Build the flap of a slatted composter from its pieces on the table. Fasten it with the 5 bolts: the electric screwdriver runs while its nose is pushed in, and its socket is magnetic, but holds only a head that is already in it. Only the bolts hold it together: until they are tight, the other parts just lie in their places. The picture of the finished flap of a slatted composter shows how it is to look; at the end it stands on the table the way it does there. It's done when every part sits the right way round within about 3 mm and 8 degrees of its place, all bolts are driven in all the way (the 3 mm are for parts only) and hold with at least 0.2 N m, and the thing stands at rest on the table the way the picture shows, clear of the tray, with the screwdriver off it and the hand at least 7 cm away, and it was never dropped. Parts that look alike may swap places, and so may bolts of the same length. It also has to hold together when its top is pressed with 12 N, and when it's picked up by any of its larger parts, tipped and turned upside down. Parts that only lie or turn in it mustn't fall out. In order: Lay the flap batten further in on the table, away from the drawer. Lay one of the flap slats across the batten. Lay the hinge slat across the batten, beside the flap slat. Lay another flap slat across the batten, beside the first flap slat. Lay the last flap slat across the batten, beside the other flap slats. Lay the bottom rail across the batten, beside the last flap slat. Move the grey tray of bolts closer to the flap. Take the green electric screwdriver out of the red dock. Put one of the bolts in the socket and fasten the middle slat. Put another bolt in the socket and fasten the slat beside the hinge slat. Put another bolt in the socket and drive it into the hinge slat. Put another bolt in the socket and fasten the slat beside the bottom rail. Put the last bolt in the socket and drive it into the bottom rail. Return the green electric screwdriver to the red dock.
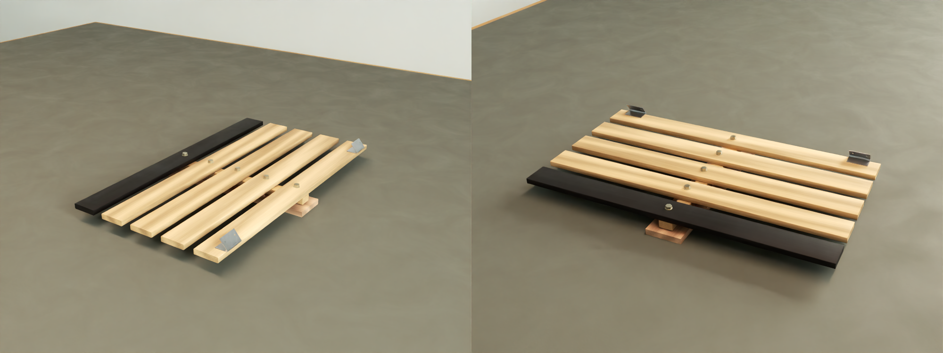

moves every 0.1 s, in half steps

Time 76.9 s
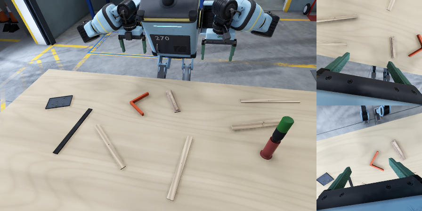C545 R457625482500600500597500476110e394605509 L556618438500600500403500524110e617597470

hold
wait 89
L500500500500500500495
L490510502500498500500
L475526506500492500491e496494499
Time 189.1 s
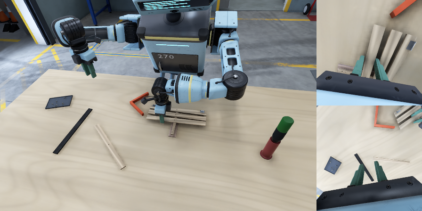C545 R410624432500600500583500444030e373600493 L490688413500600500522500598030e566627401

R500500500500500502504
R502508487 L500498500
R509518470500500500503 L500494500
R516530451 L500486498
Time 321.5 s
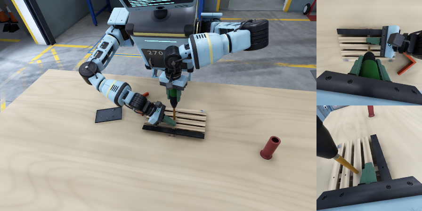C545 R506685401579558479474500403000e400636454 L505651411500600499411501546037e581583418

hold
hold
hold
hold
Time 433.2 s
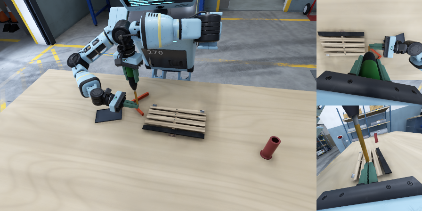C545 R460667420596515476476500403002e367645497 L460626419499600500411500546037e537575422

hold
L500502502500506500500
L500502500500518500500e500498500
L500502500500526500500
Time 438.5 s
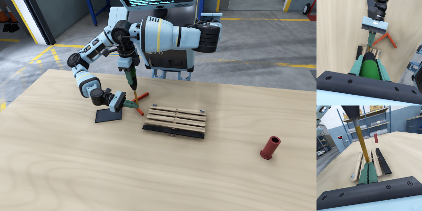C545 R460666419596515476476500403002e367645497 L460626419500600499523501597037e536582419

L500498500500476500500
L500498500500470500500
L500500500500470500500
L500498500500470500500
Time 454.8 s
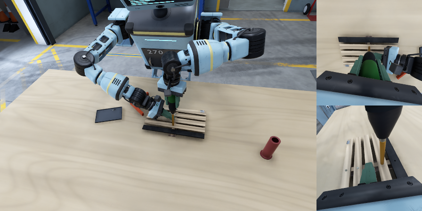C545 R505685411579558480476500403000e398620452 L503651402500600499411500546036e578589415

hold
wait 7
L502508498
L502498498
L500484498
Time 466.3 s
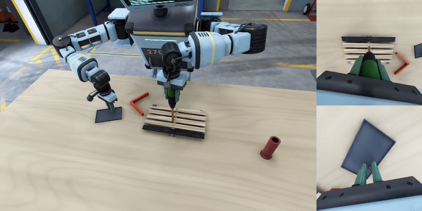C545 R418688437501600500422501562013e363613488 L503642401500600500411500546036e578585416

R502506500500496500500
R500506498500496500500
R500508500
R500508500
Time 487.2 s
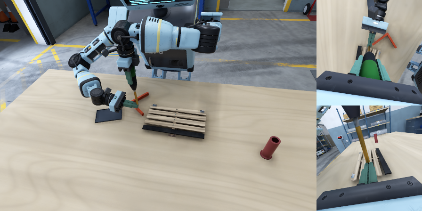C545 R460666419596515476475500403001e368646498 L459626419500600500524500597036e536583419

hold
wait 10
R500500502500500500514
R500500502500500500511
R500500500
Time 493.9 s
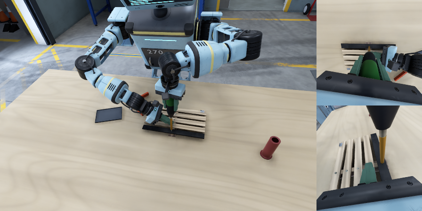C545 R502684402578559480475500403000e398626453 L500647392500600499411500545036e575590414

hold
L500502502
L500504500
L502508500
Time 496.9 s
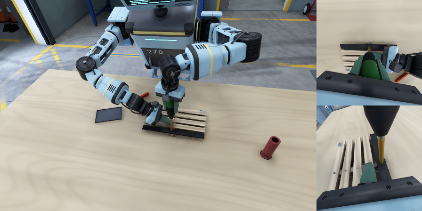C545 R502685401579558480475500403000e398628453 L501650393500600499411500545036e575592414

hold
hold
hold
hold
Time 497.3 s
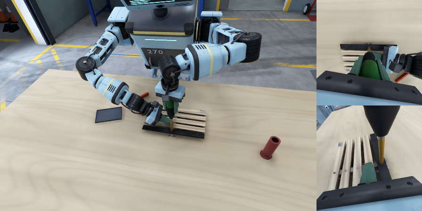C545 R502685401579558480475500403000e398628453 L501650393500600499411500545036e575592414

hold
L500512498
hold
hold
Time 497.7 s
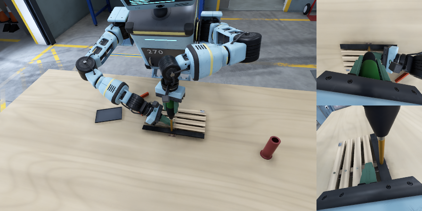C545 R502685401579558480475500403000e398628453 L501650392500600499411500545036e575592414

L500512500
hold
L500512498
hold
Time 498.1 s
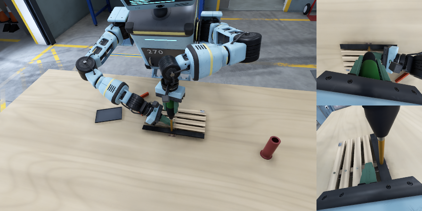C545 R502685401579558480475500403000e398628453 L501650393500600499411500545036e575592414

L500512498
hold
hold
hold
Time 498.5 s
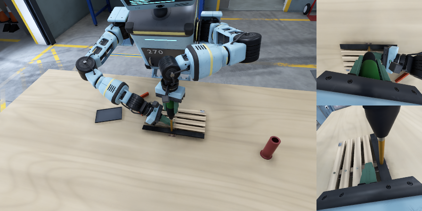C545 R502685401579558480475500403000e398628453 L501650392500600499411500545036e575592414

hold
hold
L500512500
hold
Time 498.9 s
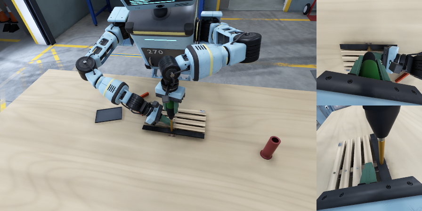C545 R502685401579558480475500403000e398628453 L501651393500600499411500545036e575592414

L500512498
hold
L500512500
L500512500
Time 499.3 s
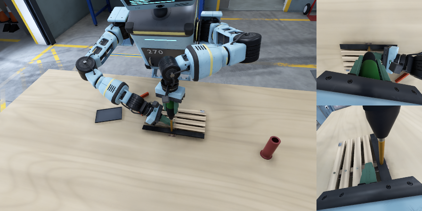C545 R502685401579558480475500403000e398628453 L501651393500600499411500545036e575592414

hold
hold
hold
hold
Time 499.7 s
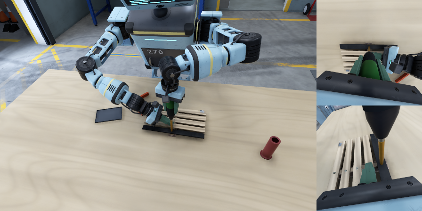C545 R502685401579558480475500403000e398628453 L501651393500600499411500545036e575592414

L500512498
hold
hold
hold
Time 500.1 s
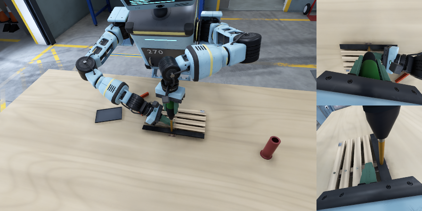C545 R502685401579558480475500403000e398628453 L501651392500600499411500545036e575593414

hold
hold
hold
hold
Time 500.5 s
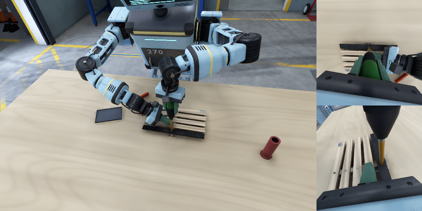C545 R502685401579558480475500403000e398628453 L501651392500600499411500545036e575593414

hold
hold
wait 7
L502506498
L502494498
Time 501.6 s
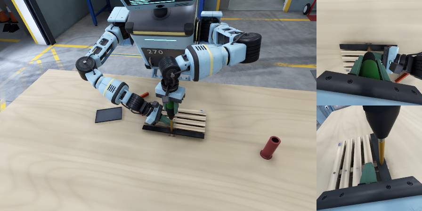C545 R502685401579558480475500403000e398628453 L501651392500600499411500545036e575593414

L502478500500504500500
L500458500500510500500
R496506503503500504514 L500428500500518500500e495464509
R495486505503500504507 L498408500500524500500
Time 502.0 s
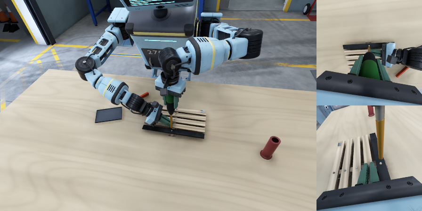C545 R502685402579558480475500403013e398628453 L501640392500600500416500554036e575589415

R485464509500500502503 L506398499500528500500
R459446511 L517396495500532500500
R434446519501494506511e445462534 L538412485500536500500e518466513
R421446524502482514500 L565436477500538500500
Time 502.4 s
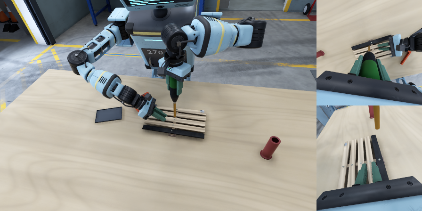C545 R492673404577561482478499402015e390621457 L506619390499600499432500573036e576581417

R419450524504468524505 L586462469500536500500
R422458530506456534500 L598486465500532498500
R422454528500446538504e499442496 L599490463500530498500e562510518
R420458528497442543500 L600496465500530500500
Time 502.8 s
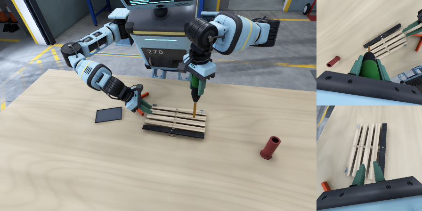C545 R474664410562579506511499401024e385611460 L527616383500600500451500587036e589582421

R425462525495444541504 L600496465500530500500
R430464520490448538500 L601498464500530500500e552514522
R438468515489454532500 L601496464500530500500
R453476512492466524500 L601496464498528498500
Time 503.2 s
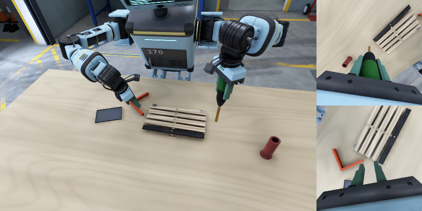C545 R460657414535592517545499411028e387600459 L549616375499600500472500596036e601586425

R471484509494478515500 L601498464500528498500
R487494504497490509500 L600500465500530500500e532508519
R496500501499496504505 L600500465500530500500
L598496467498530498500
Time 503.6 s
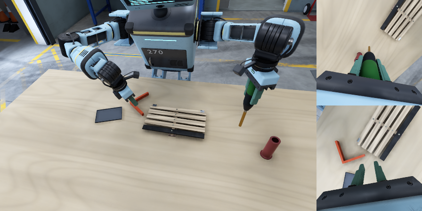C545 R458655415529594517551500414033e387598459 L571616367500600500493500600036e608588429

L598496467500530498500
R500500500502500500497 L598498465500530500500e507498507
L598502465500528500500
L596506465498528498500
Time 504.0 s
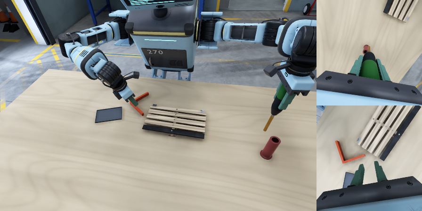C545 R458655415529594518551501414030e387598459 L593617360500600500515500599036e610589430

L578518472498524498500
L546542484500514498500
L519560493500506498500
L504566497
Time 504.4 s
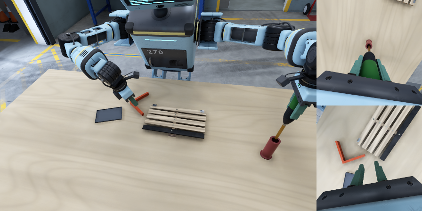C545 R458655415529594518552501414030e387598459 L602627357501600500524500597036e612593430

L500562498e518522509
L500560500
L500556500
L502560500
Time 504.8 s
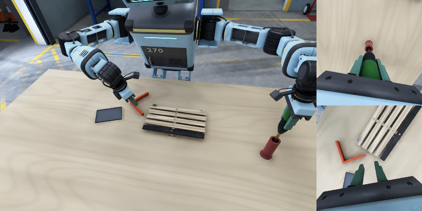C545 R458656415529594518552501414030e388596459 L602641357501600500524500597036e615598432

L500550498
L498544502
L499532504
L500514502
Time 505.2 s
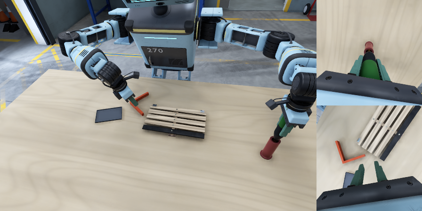C545 R458655415529594518552501414030e388596459 L602650357501600500524500597036e616602433

hold
hold
L498496500
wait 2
L500502500
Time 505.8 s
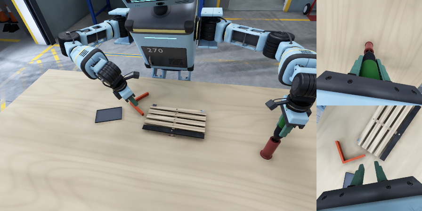C545 R458655415529594518552501414030e388596459 L602650357501600500524500597036e616602433

L498506498
L498508498
L498508500
L500508502
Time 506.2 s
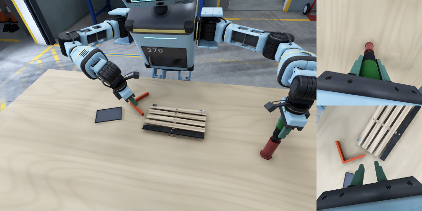C545 R458655415529594518551501414030e388596459 L602652357501600500525500597036e616603432

L500506500
L500506500
L500506500
L500508500
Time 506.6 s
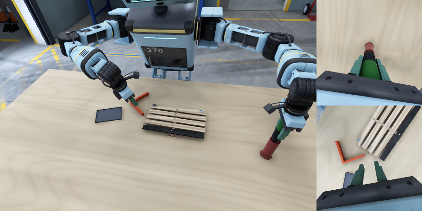C545 R458655415529594518552501414030e388596459 L602654357501600500524500597036e616604433

L500508500
L500498500
hold
hold
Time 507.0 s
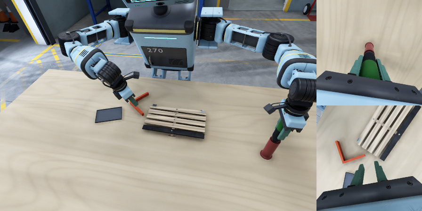C545 R458655415529594518552501414030e388596459 L602654357501600500524500597036e616604433

hold
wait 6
L500500500500500500523
hold
hold
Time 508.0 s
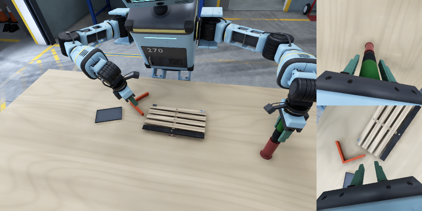C545 R458655415529594518552501414030e388596459 L602654357501600500524500597060e616604432

hold
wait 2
L500494500
L500474500
L500450500
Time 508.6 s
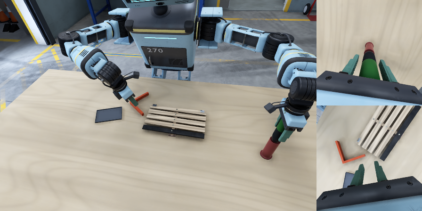C545 R458655415529594518552501414030e388596459 L602652357501600500524500597059e616603432

L500428500
L500418500
L500416500
L498426498
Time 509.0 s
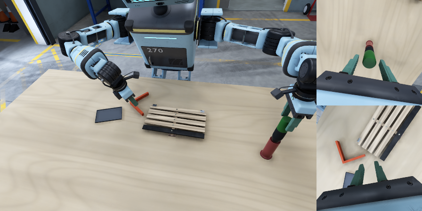C545 R458655415529594518552501414030e388596459 L602635357501600500524500597059e614598431

L498444498
L500464498
L502482500
hold
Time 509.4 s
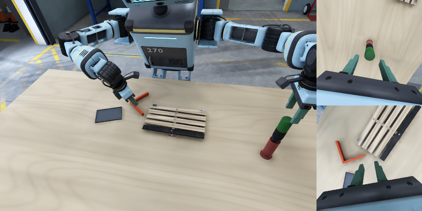C545 R458655415529594518552501414030e388596459 L602626356501600500524500597059e611594430

hold
hold
hold
hold
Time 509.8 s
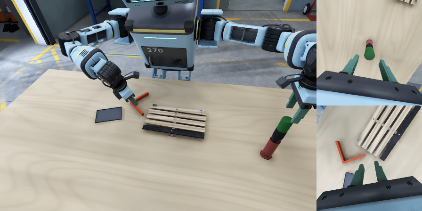C545 R458655415529594518552501414030e388596459 L602626357501600500524500597059e611594430

hold
hold
hold
hold
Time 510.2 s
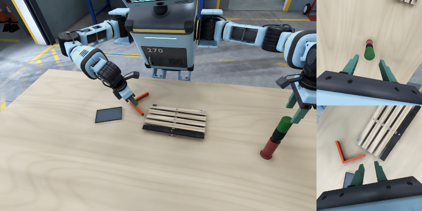C545 R458655415529594518552501414030e388596459 L602626357501600500524500597059e611594430

done
